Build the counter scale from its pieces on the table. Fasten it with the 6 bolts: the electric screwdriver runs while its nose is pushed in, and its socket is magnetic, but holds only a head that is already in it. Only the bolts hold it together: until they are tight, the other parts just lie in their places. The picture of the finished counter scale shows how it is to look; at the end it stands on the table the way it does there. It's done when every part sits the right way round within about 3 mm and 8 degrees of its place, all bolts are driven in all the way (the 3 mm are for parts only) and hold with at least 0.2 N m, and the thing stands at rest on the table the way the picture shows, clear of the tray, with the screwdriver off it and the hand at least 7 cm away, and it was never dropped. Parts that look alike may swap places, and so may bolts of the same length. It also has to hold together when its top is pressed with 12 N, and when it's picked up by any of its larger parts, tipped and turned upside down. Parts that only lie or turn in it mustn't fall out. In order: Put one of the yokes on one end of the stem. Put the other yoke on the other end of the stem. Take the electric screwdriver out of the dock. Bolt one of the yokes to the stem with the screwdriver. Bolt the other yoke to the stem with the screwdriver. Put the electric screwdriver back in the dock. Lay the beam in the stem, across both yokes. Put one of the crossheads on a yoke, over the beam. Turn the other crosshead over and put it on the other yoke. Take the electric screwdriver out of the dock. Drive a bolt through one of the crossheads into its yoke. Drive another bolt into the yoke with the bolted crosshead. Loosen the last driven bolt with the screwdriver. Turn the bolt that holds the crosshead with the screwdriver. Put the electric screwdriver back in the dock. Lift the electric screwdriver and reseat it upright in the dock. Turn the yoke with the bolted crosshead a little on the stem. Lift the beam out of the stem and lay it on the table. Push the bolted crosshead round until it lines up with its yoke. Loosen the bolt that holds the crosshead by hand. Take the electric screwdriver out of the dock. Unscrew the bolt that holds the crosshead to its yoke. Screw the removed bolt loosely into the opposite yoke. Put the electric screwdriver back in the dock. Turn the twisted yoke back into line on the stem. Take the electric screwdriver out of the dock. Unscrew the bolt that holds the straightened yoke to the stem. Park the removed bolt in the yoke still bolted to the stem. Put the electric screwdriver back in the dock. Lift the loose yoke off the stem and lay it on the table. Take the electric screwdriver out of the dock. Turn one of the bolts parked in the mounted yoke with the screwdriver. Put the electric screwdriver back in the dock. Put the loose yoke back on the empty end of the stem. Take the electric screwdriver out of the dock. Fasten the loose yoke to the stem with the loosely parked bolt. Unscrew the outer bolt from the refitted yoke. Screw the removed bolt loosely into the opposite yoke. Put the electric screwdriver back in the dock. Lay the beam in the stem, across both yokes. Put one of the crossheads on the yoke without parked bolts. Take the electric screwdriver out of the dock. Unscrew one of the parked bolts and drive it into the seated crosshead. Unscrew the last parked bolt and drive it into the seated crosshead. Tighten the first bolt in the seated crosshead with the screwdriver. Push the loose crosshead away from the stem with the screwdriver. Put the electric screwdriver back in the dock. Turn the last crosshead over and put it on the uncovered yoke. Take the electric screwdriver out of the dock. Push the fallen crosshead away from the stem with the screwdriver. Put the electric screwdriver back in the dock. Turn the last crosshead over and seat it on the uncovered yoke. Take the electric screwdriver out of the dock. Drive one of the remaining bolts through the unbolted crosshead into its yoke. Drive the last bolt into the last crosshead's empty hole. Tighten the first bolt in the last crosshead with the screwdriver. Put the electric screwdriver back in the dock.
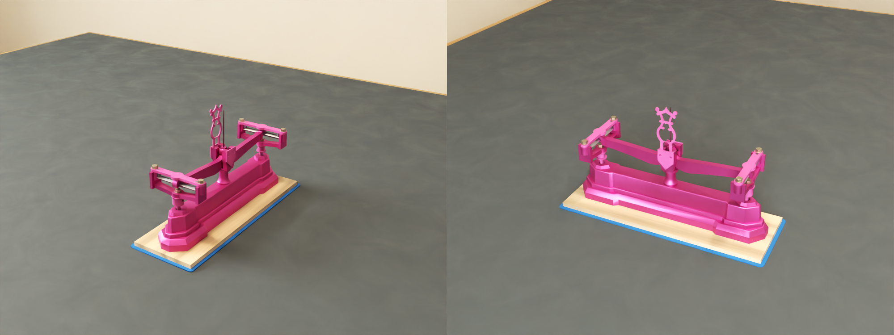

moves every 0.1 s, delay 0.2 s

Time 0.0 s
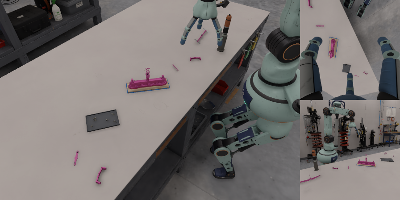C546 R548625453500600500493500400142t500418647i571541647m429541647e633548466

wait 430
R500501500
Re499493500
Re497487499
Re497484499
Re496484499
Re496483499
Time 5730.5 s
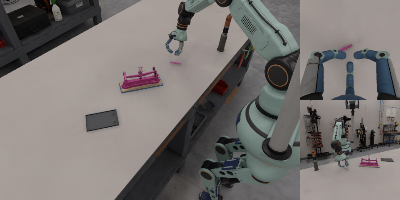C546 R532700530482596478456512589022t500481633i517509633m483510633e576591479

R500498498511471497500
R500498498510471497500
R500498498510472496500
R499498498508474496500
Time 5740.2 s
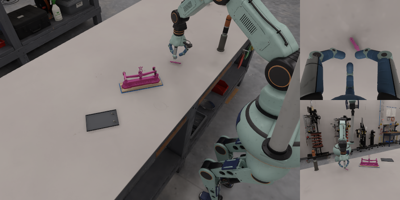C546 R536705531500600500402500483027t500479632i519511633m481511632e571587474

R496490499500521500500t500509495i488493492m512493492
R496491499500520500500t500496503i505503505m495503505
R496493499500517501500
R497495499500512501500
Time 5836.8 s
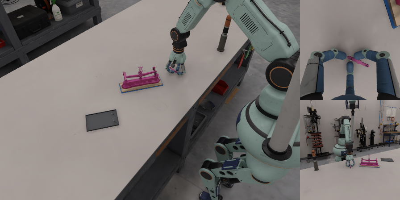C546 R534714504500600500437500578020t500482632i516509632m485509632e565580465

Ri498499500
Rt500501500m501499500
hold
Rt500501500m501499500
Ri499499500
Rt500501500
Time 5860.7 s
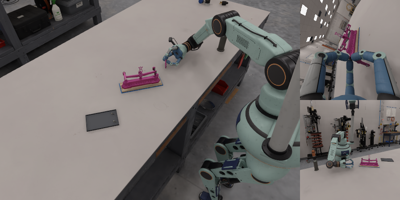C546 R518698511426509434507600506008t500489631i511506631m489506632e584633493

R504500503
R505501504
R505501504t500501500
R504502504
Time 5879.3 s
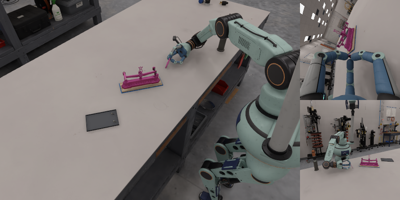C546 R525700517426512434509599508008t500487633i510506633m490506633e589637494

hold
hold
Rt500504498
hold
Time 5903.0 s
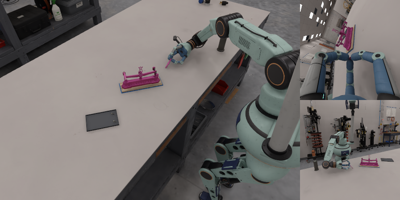C546 R526702518426516434512599511007t500488632i510506633m490506633e589636495

R504504503504500496500
R503504502504500495500
R502503502504500495500
R503503502505500495500
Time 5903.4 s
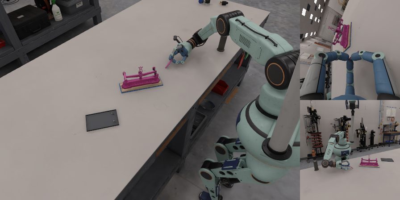C546 R527703519428524435518597516007t500488632i510506633m490506633e590633495

R503504502505500494500
R502503502505500494500
R501503502505500494500
R501504502506500494500
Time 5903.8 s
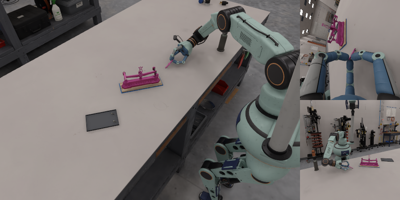C546 R528705520430535438526594523007t500488632i510506633m490506633e589628495

R501504501506500493500
R501504501505500493500
R501504501505500493500
R501504501506500494500
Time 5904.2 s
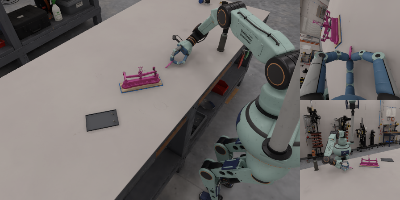C546 R529707521434546441535589530007t500488632i510506633m490506633e588622494

R501504501506499494500
R500504501506500493500
R500503501505500494500
R501502500503500496500
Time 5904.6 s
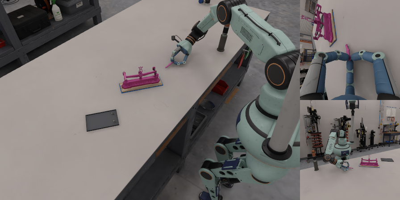C546 R530710521439557445543582538007t500488632i510506633m490506633e586616493

R501501501502500498500
hold
hold
hold
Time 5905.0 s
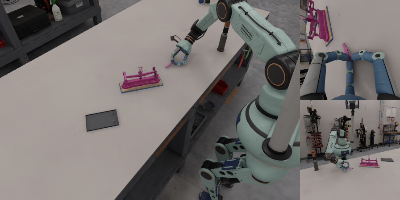C546 R530710522441561447546579540007t500488632i510506633m490506633e586614492

hold
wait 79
R500501500
R500502500
R500502500
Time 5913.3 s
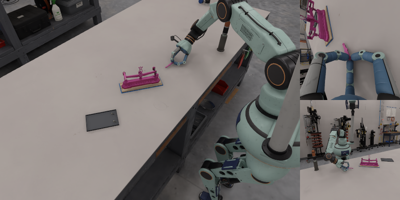C546 R530710522441561447546579540007t500488632i510506633m490506633e586615492

R500502499t500498500i502501500m499501500
R500502499i502502500m498502500
Rt500497500i504504500m496503500
Ri504504501m496504500
Rt500497500i506505501m494505501
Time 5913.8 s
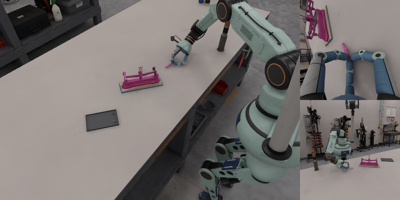C546 R530711522441561448546579541009t500486632i511505631m489505631e586615492

Ri505505502m495505502
Rt500497500i506506502m494506502
Ri506506503m494506502
R501502501t500497501i507507503m493507503
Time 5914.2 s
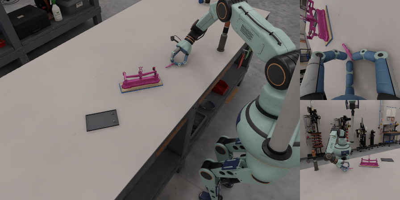C546 R530710522441561448546579541016t500483632i514507631m486507631e586614492

R503502503t500498500i507507503m493507503
R504502504i506507503
R505501504m496506502
R506499505i503506502m498506502
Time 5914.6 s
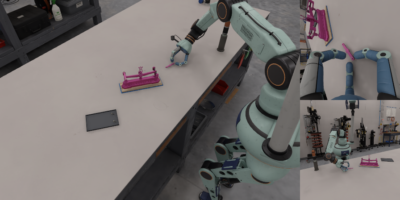C546 R530710522441561448546579541025t500480633i519509632m481509632e586614492

R505500504
R502501502i500504501m501503501
Ri499502500m501502500
Ri498502500m502501500
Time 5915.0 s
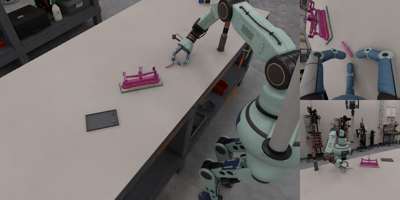C546 R532709524441561448546579541030t500480632i521513634m479513634e587615493

Ri497501499m503500499
Ri497500499m503500499
Ri497500499m503500499
Ri497500499m503499499
Ri497500500m503499500
R501498500i498500500
R501495500500500499500i499499500m501499500
R501491500501500496500i500498500m500499500
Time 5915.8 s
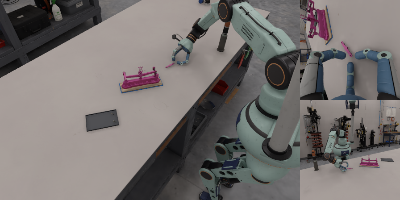C546 R532710524441561448546579541025t500480632i518511633m483511633e587615493

R501489500503499493500i500498499m500498499
R500487498506499487500t500501500i500499500m500499500
R498487495509499481500
R497488492513499477500
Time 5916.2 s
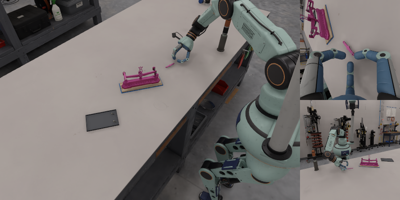C546 R533706524445566449550575543023t500480632i517510633m484510633e587610492

R495490489516499476500
R494490488519499476500
R495490488521498478500
R496492488521498483500
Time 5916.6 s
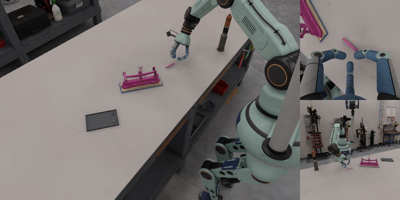C546 R533702521470588463569547554022t500481632i517510633m484510633e579593482

R496494489519498487500
R497496492514498491500
R497498495509498495500
R499499498504499497500
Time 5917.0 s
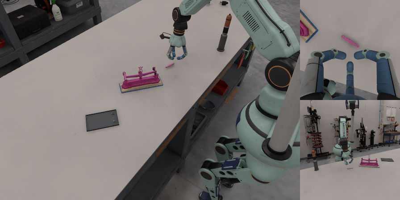C546 R532699516497600494575507565022t500481632i517510633m484510633e570578466

hold
R500500500
hold
hold
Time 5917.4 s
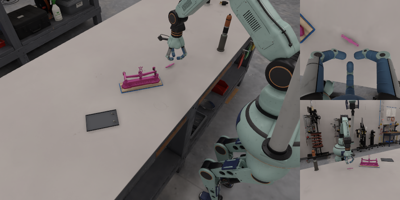C546 R531698516500600499575500566022t500481632i517510633m484510633e569577465

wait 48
R498502500
R494506499501501500500
R489511497
R485514496500502500500
R484516497500503500500
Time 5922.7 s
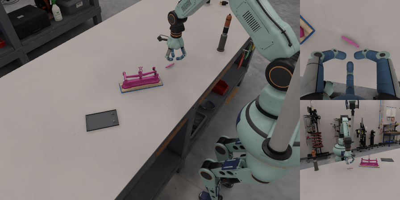C546 R529700515500600500575500566022t500481632i517510633m484510633e568579465

R484517498
R486516497500502501500
R490514497
R494510499
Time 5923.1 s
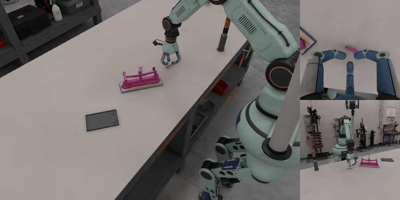C546 R523707514501600500577500563022t500481632i517510633m484510633e563585466

R498508499
R500506500
R501506500
R501505500
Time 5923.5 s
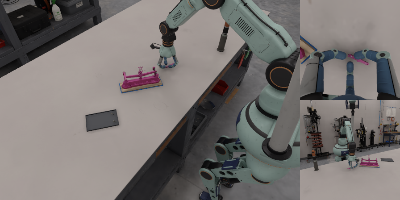C546 R520712513500600500578500562022t500481632i517510633m484510633e561588467

R500504501
R500502501
R500501500
hold
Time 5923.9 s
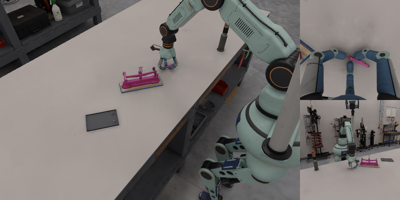C546 R521714514500600500578500563022t500481632i517510633m484510633e561590467

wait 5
Rm501499499
Rt500502499i497498498m503498498
hold
Ri497498498
Rm502499499
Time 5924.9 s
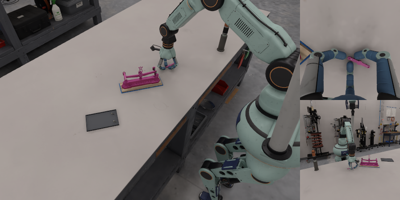C546 R521714514500600500578500563019t500482632i515509632m485509632e561590467

Rt500501500
Ri499500500m501499500
Rt500501500i499499500m501499500
Rt500501500i499499500
Rt500501500i499499500m501499500
Rt500501500
Rt500501500i499500500m501499500
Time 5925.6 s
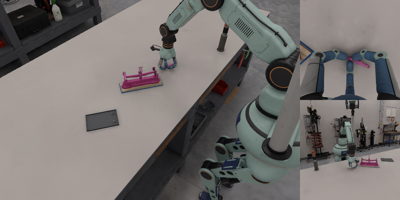C546 R521714514500600500578500563013t500484631i512507631m488507631e561590467

Rt500501500
Rt500501500i499499500m501500500
Rt500501500m501500500
Rt500501500i499499500
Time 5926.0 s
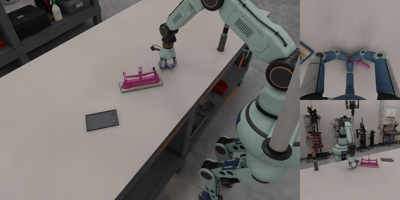C546 R521714514500600500578500563011t500485631i512507630m489506631e561590467

Rt500501500m501499500
Ri498500500
Rt500501500m501499500
Ri498499500m502500500
